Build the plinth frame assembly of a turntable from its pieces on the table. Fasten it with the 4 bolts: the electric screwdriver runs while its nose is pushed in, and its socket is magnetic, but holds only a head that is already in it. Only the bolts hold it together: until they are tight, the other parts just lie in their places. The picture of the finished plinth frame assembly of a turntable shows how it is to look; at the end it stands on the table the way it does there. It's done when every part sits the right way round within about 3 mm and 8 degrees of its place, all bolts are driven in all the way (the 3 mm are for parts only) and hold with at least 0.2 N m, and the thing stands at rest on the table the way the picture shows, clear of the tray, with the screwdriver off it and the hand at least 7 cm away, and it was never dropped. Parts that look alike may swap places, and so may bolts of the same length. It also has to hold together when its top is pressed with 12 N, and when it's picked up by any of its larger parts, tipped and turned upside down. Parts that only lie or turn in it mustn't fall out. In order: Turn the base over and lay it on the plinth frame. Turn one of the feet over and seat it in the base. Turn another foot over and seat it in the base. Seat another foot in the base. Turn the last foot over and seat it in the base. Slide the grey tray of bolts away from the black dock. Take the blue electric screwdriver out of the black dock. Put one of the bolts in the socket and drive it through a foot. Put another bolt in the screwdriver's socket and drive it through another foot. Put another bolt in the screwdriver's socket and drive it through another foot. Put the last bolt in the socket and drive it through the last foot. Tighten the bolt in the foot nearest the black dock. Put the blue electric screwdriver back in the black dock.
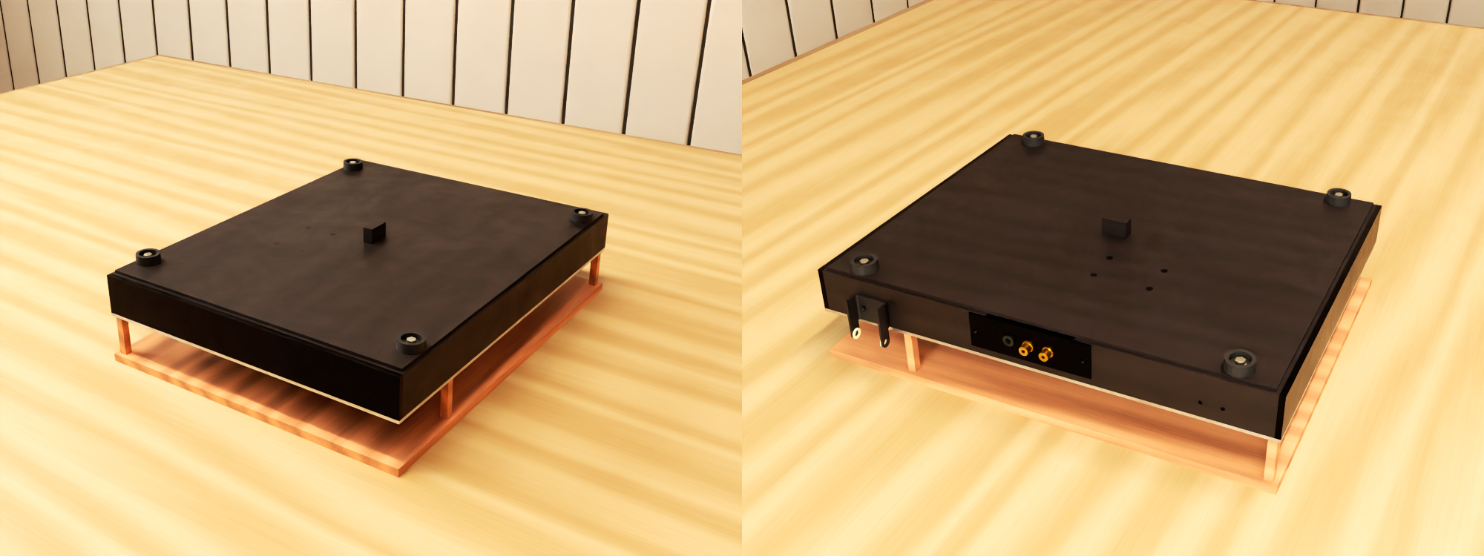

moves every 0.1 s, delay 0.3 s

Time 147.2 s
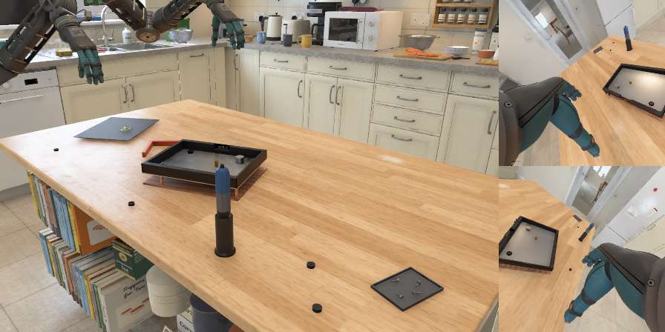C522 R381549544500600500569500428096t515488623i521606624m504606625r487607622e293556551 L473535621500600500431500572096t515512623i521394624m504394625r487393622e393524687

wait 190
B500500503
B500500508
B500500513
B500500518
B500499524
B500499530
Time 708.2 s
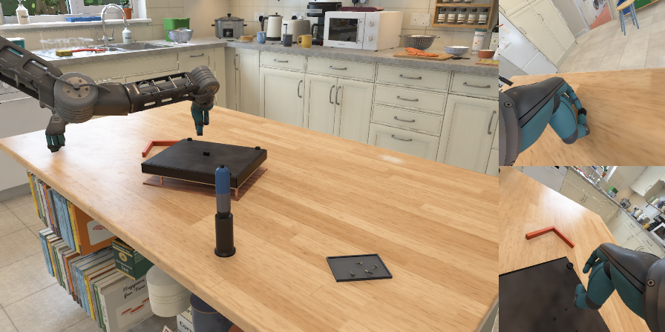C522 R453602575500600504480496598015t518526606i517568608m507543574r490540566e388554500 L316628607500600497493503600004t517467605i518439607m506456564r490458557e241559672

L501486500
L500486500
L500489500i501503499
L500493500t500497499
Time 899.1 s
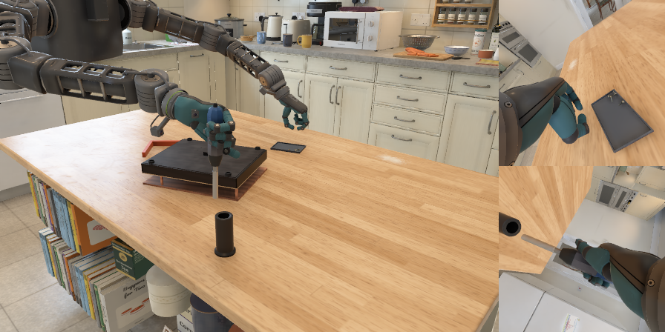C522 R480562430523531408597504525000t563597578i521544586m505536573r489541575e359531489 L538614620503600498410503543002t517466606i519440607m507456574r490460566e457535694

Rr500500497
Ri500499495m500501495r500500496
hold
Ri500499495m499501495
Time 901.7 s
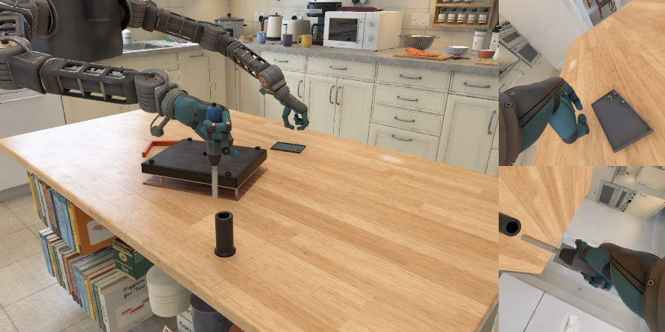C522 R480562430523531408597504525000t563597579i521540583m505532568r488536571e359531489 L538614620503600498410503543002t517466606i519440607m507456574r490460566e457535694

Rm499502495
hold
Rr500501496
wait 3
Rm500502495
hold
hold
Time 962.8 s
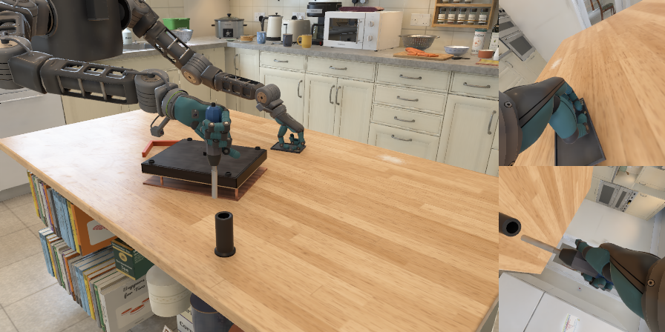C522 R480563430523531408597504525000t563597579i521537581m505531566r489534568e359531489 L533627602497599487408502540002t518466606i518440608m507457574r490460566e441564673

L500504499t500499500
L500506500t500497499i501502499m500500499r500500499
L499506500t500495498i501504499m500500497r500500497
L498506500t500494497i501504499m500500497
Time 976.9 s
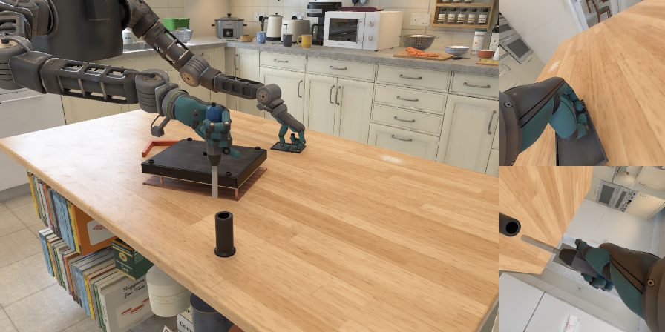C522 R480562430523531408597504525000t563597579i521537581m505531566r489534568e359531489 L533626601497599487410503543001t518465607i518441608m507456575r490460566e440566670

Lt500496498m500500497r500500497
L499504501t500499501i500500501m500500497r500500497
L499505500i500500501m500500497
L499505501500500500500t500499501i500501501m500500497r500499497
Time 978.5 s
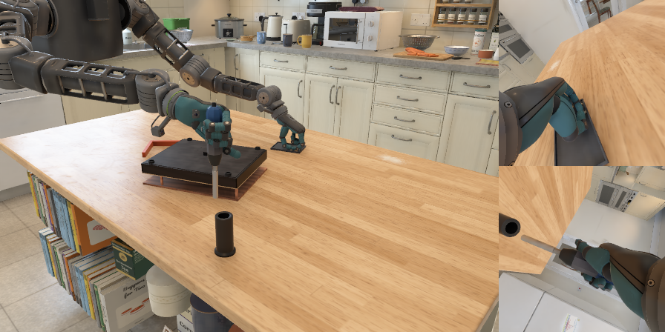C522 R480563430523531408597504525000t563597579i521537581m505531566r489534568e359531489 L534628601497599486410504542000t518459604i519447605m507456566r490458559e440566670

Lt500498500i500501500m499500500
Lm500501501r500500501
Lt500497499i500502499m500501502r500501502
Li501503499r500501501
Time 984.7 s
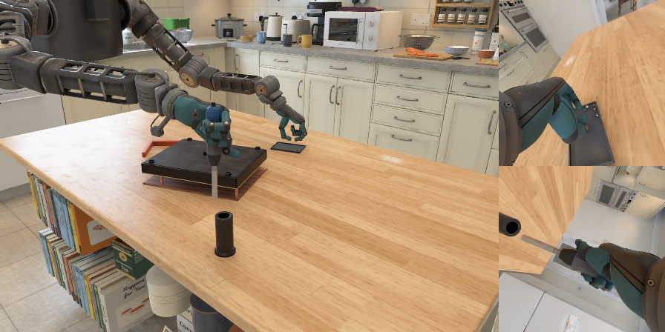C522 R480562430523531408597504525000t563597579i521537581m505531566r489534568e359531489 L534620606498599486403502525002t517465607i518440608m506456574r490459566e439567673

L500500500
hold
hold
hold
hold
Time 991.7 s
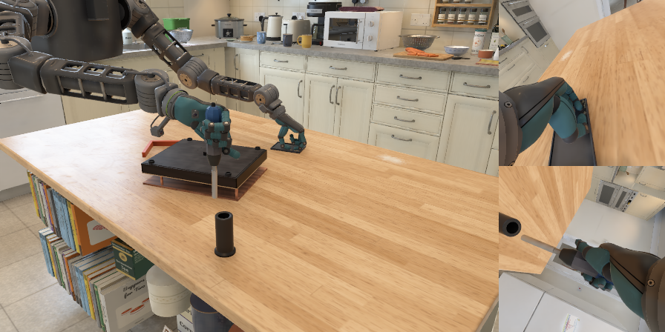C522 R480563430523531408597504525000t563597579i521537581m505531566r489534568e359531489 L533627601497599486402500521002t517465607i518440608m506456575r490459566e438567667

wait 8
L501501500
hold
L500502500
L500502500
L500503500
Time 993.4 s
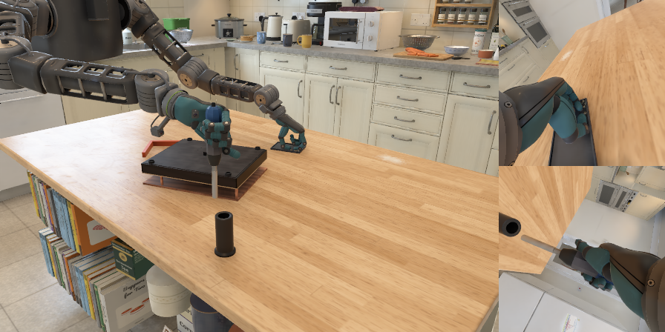C522 R480563430523531408597504525000t563597579i521537581m505531566r489534568e359531489 L534628602497599486402500521001t517465607i518441608m506456575r490459566e438567667

hold
hold
hold
hold
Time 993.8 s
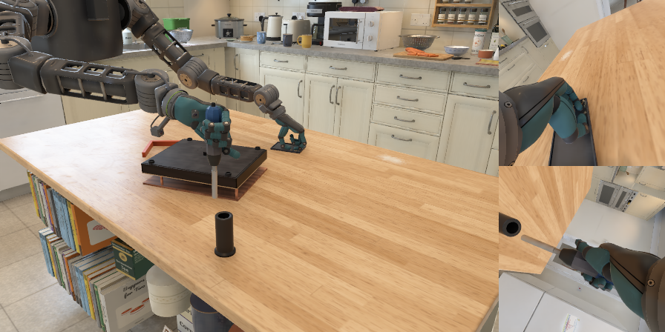C522 R480563430523531408597504525000t563597579i521537581m505531566r489534568e359531489 L534628602497599486402500521001t517465607i518440608m506456575r490459566e438567667

hold
hold
L502500499
L503501499
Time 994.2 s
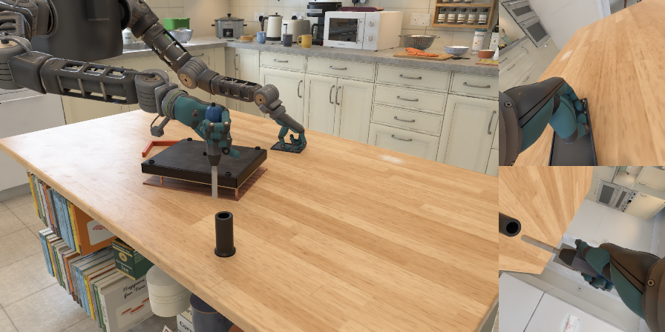C522 R480563430523531408597504525000t563597579i521537581m505531566r489534568e359531489 L534628602497599486402500521002t517465607i518440608m506456575r490459566e438567667

L504501498
L504501499
L504502499
L503501499i499499501
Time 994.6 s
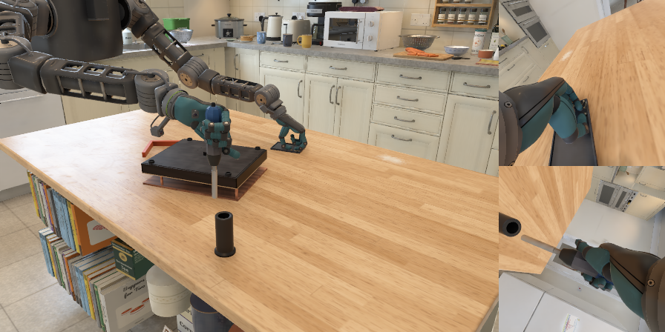C522 R480563430523531408597504525000t563597579i521537581m505531566r489534568e359531489 L534628602497599486402500521001t517465607i518441607m506456575r490459566e439567666

L502501499
hold
Li499498501
hold
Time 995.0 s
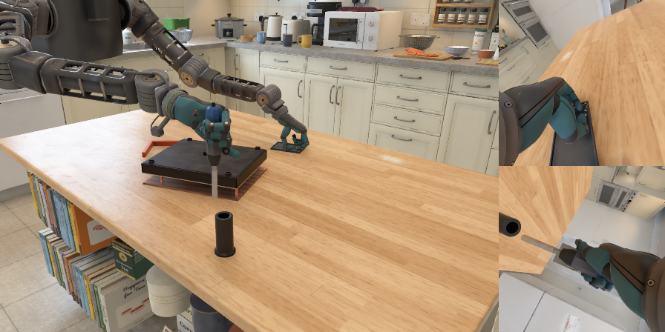C522 R480563430523531408597504525000t563597579i521537581m505531566r489534568e359531489 L536627601497599486402500521001t517465607i518441607m506456575r490459566e440566665

Le497502495
Li499497502
hold
hold
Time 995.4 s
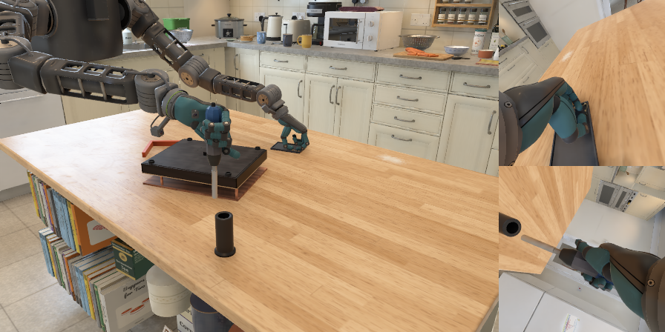C522 R480563430523531408597504525000t563597579i521537581m505531566r489534568e359531489 L536627601497599486402500521001t517465607i518441607m506456575r490459566e440565665

L500503499
L500504499i499499501
Lt500498499i500502500m500500499r500500499
L499505500t501495498i501504499m500500497r500500497
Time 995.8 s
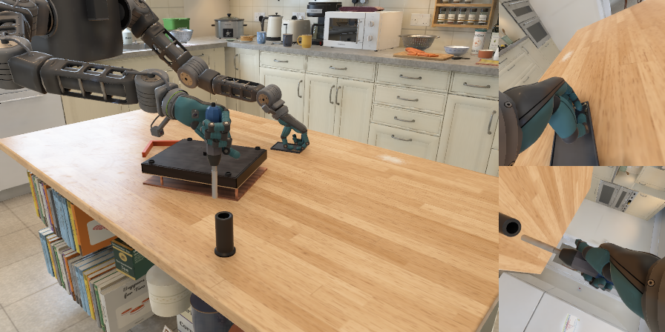C522 R480563430523531408597504525000t563597579i521537581m505531566r489534568e359531489 L536627601497599486402500521001t517465607i518441608m506456575r490459566e439566664

Lt501493497i501505498m500500497
Lt501494497m500500497r500500497
L497505499501500501500i500503499m500500497r500500497
Lt500499500i500502500m500500497
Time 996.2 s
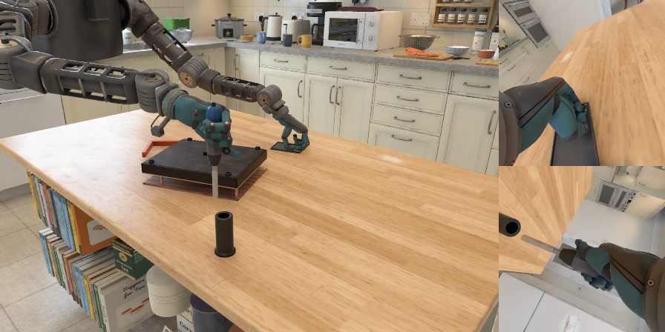C522 R480562430523531408597504525000t563597579i521537581m505531566r489534568e359531489 L537628601498599486402501521000t518462605i519444606m506456572r490459564e439566664

L496506500t500499500i501503499m500500497r500500497
Lt500498499i501504499m500500497r500499497
L496507500t500497499m500500497
Li500504499m500500497r500499497
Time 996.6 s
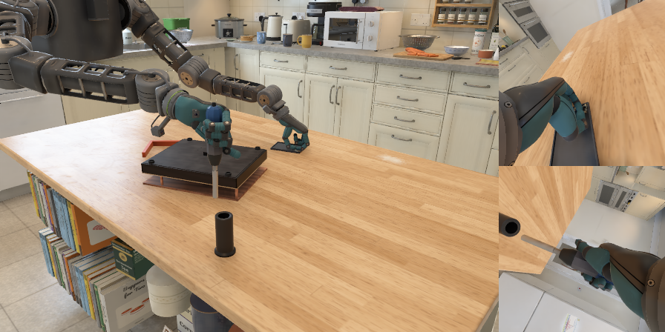C522 R480562430523531408597504525000t563597579i521537581m505531566r489534568e359531489 L537628601498599486402501520000t518458603i519446606m506456569r490459561e439566663

Li500504499m500500497
Lm500499498r500499498
Lr500499499
L495508500m500499499
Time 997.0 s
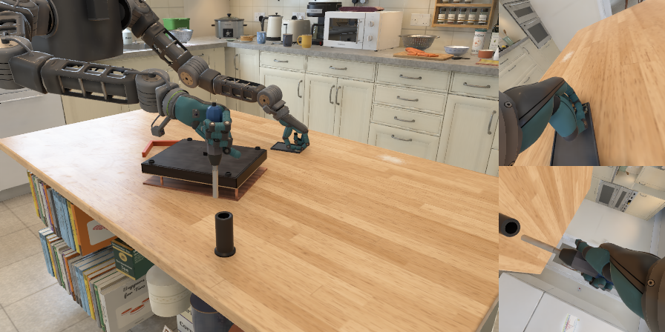C522 R480562430523531408597504525000t563597579i521537581m505531566r489534568e359531489 L537628601498599486402501520000t518458604i519446606m506456565r490458557e439566663

hold
Li501504499
Le494504492
hold
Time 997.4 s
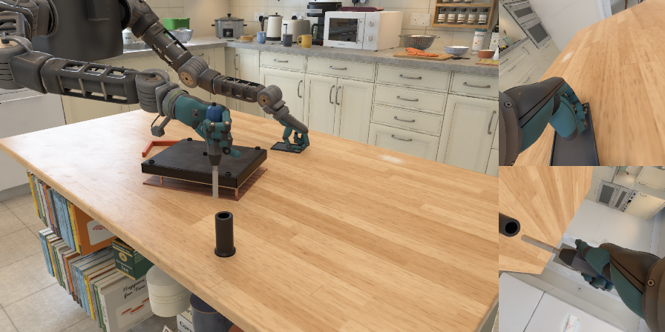C522 R480562430523531408597504525000t563597579i521537581m505531566r489534568e359531489 L537628601498599486402501520000t518458604i519446606m506455563r490457556e439566663

Lt500496499
Li500504498
L495506500
L495504500i501505498
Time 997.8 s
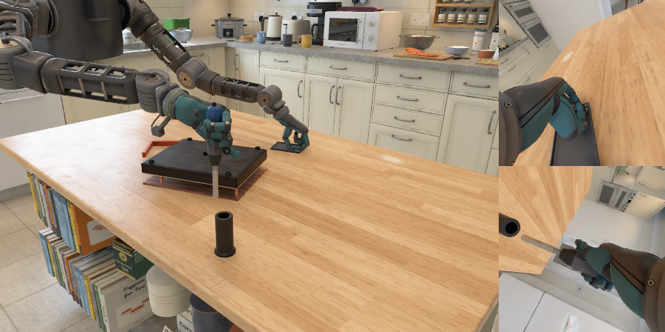C522 R480562430523531408597504525000t563597579i521537581m505531566r489534568e359531489 L537628601498599486402501520000t518458604i520447606m506455563r490457556e438567661

L496500501t501496498i501505498
L496496500
L497492499i501506498
L499487499
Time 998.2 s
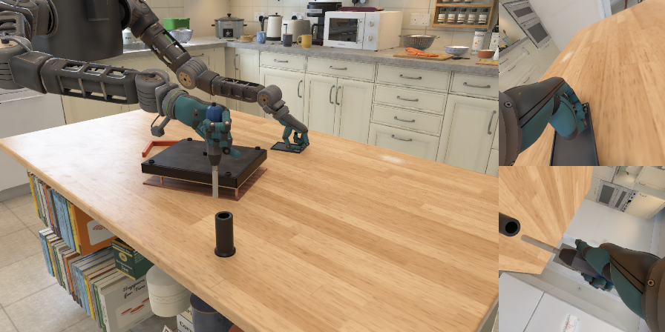C522 R480562430523531408597504525000t563597579i521537581m505531566r489534568e359531489 L537628601498599486402501520000t518458605i519446606m506455563r490457556e438567661

L501488500t501495498
hold
Lt500494497
Li500506497
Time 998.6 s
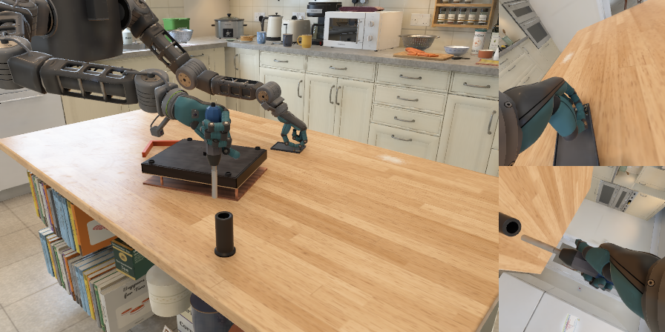C522 R480562430523531408597504525000t563597579i521537581m505531566r489534568e359531489 L536624601497599487402500520000t518459605i520448607m506455563r490457556e438567662

hold
Lt501494497
hold
hold
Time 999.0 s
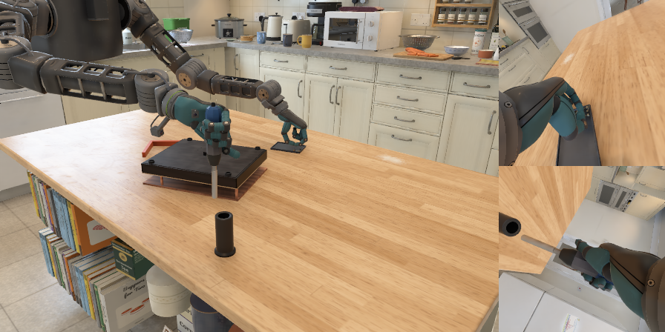C522 R480562430523531408597504525000t563597579i521537581m505531566r489534568e359531489 L536623601497599487402500520000t517458605i519448607m506455563r490457556e438567663

hold
Lt501494497
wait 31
L500499500t501492496i501507496
L500496499t502487492i502512492m500500501r500500501
L500493499t503486491i503513491
L501492500t502491494i502509494m500500502r500501502
L501492500t501501498i500499498m500500506r500501505
L501495500t500508501i499493500m500503507r500501505
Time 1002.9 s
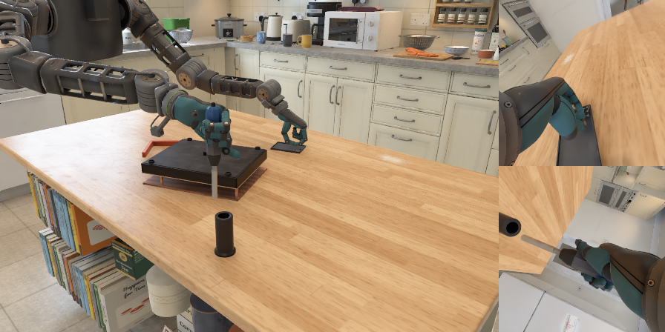C522 R480563430523531408597504525000t563597579i521537581m505531566r489534568e359531489 L536623601497599487402500521000t517458605i519448607m506455563r490457556e438567663

Li499493501m500501508r500501506
Lr500501505
Lm500500502r500501504
Lm500500502
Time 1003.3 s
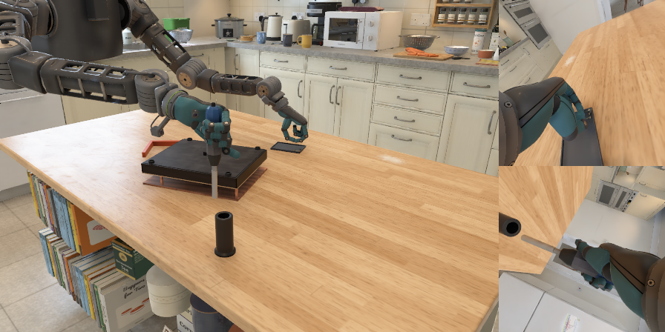C522 R480563430523531408597504525000t563597579i521537581m505531566r489534568e359531489 L536620601497599487402500520000t518460604i519446606m506456569r490458561e438567663

hold
hold
hold
hold
hold
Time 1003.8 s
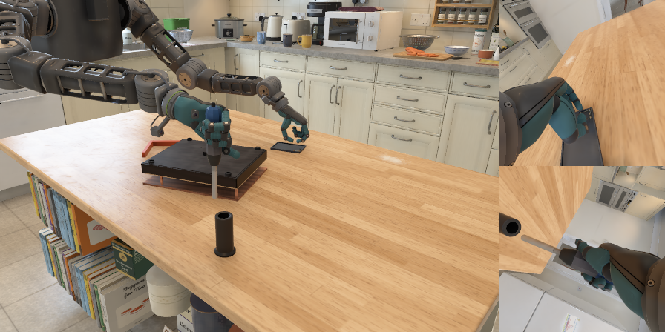C522 R480563430523531408597504525000t563597579i521537581m505531566r489534568e359531489 L536620601497599487402500520001t517465606i518441608m506457574r490460566e438567663

hold
L500499501
L499497502500499500500
L498496505500498500500
L497496507500497499500
L496498509499496499500
L495501509499496499500
L496503507500497499500
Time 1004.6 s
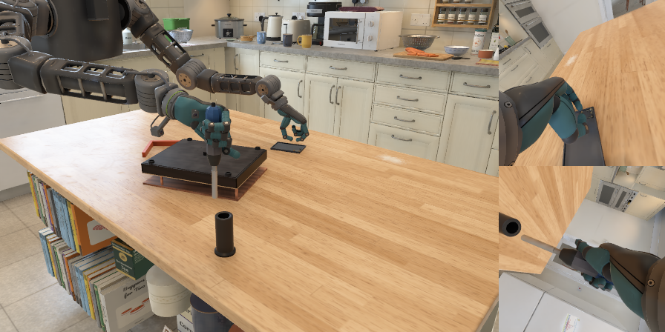C522 R480563430523531408597504525000t563597579i521537581m505531566r489534568e359531489 L535619603497599487402500519001t517465606i518441608m506457574r490460566e437568664

L498504505
L499503502500499500500
hold
L500501500
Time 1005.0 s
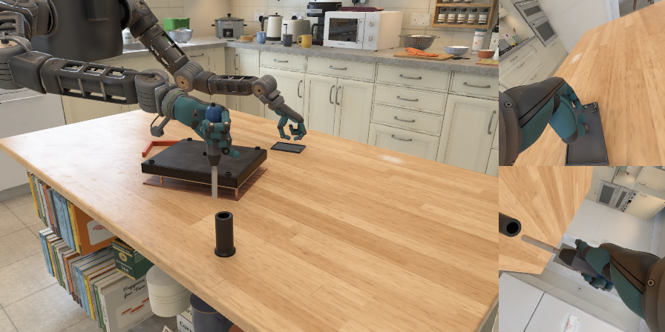C522 R480563430523531408597504525000t563597579i521537581m505531566r489534568e359531489 L534619606500599486401502514001t517465606i518441608m506457574r490460566e434571668

hold
hold
hold
hold
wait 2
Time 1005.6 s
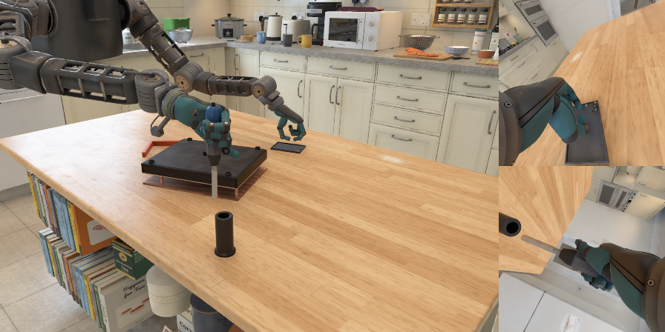C522 R480563430523531408597504525000t563597579i521537581m505531566r489534568e359531489 L533620606500599486401501513001t517465606i518441608m506457574r490460566e434571668

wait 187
L503500500500501500500
L506502500500502501500
L510504499500504502500
L513504497500505502500
L514505497500506502500
L514505497500506502500
L511504498501504502500
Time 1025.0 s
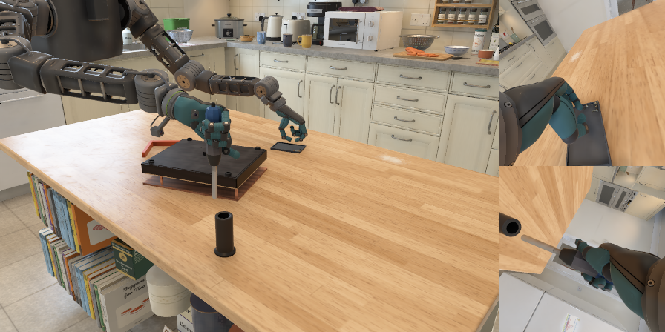C522 R480563430523531408597504525000t563597579i521537581m505531566r489534568e359531489 L535621606498599486401500516001t517465606i518441608m506457574r490460566e436569667

L508502498501503501500
hold
hold
hold
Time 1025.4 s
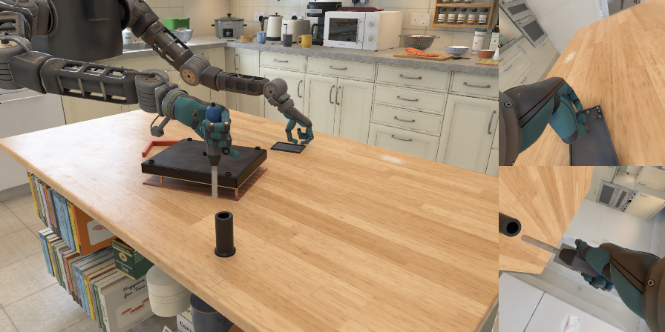C522 R480563430523531408597504525000t563597579i521537581m505531566r489534568e359531489 L541623605494599487403497524001t517465606i518441608m506457574r490460566e442563662

hold
hold
hold
hold
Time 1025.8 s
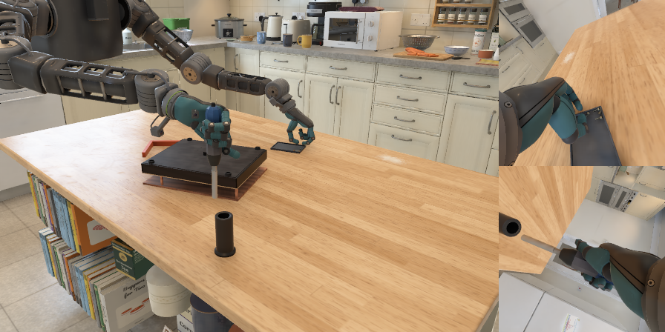C522 R480563430523531408597504525000t563597579i521537581m505531566r489534568e359531489 L541623605493599488403496525001t517465606i518441608m506457574r490460566e443562661

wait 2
L501501500
L501503500
L501504499
L500505499
L500505499
L500504500
L500502500
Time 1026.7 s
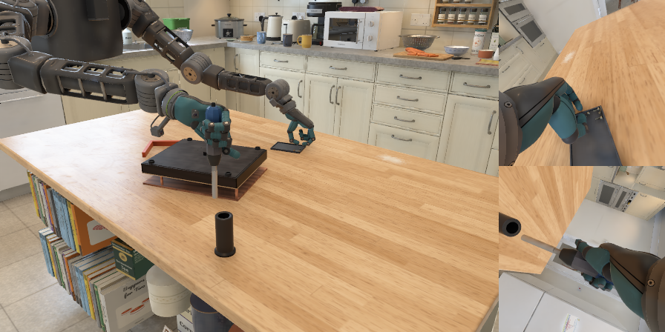C522 R480563430523531408597504525000t563597579i521537581m505531566r489534568e359531489 L542624605493599488403497525001t517465606i518441608m506457574r490460566e443561661

L500502500
L500503500
L500503499
L500503499
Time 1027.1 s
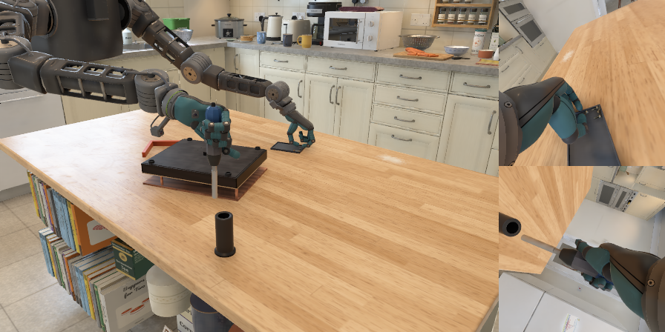C522 R480563430523531408597504525000t563597579i521537581m505531566r489534568e359531489 L542626605493599488403496525001t517465606i518441608m506457574r490460566e443561660

L500502500
L500500500
Li499499501
hold
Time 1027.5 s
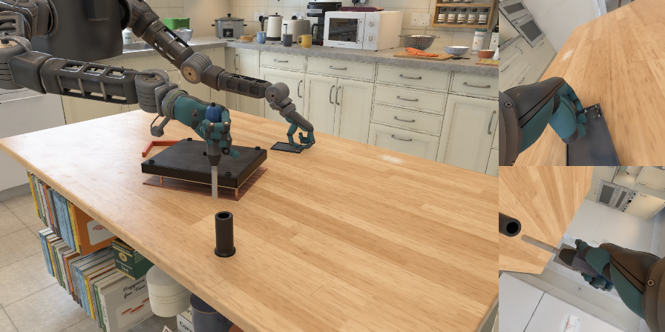C522 R480563430523531408597504525000t563597579i521537581m505531566r489534568e359531489 L541627605493599488403496525001t517465606i518441608m506457574r490460566e443561660

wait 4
Li499499500
hold
hold
hold
L499501501i500499501
L498502501
L497503502
hold
L496504502
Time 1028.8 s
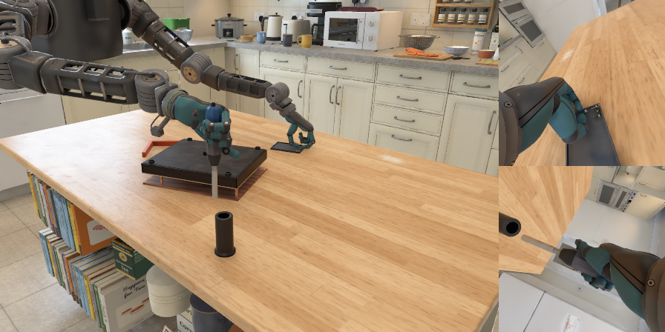C522 R480562430523531408597504525000t563597579i521537581m505531566r489534568e359531489 L541627605493599488403497525002t517466606i518440608m506457575r490460566e443561660

L496504502
L495504503i499501500
L495503503
L495503503
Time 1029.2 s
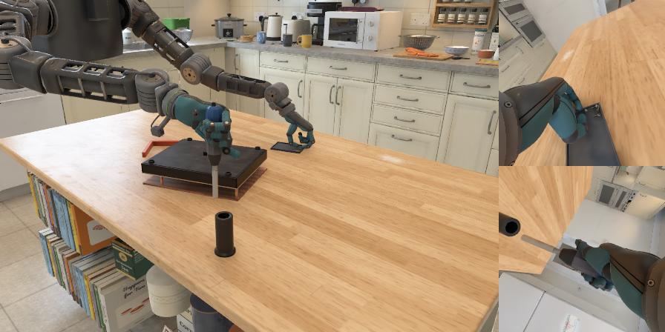C522 R480562430523531408597504525000t563597579i521537581m505531566r489534568e359531489 L541627605494599487403497525002t517466606i518439608m506457575r490460566e442562661

L495503502
L494502503
L494502503
L495502503i500501501
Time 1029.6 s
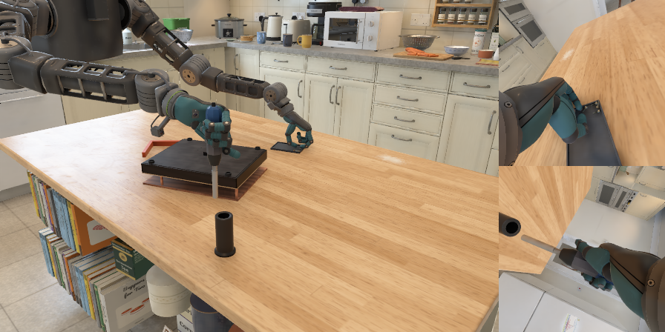C522 R480563430523531408597504525000t563597579i521537581m505531566r489534568e359531489 L540627606494599487403497525002t517466606i518440607m506457575r490460566e441564663

L496501502
L495501502
L494502503
L495502503
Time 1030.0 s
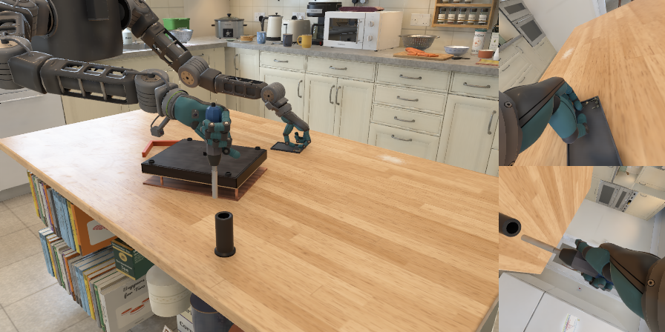C522 R480563430523531408597504525000t563597579i521537581m505531566r489534568e359531489 L538627608494599488403497525002t517466606i518440608m506457575r490460566e440566665

L496501502
L496500502
hold
Li500500499
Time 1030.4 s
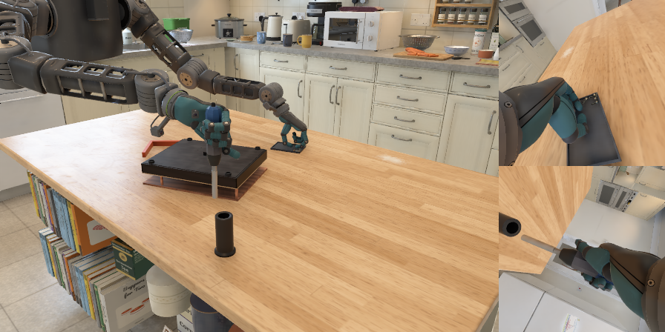C522 R480563430523531408597504525000t563597579i521537581m505531566r489534568e359531489 L536628609493599488403497525001t517465606i518441608m506457575r490460566e438568667

L500500500
hold
hold
Le495504491
